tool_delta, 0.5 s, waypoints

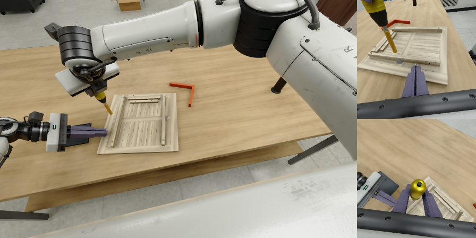R -275 346 363, -41 79 46, 74 0 67, 32. L -300 512 293, 76 58 30, 37 0 -93, 2. Base. Head -12 55. Camera 540, 0 82 57, 100 0 0

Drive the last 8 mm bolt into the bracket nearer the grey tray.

R464492418486500518468 L552542507505520498498
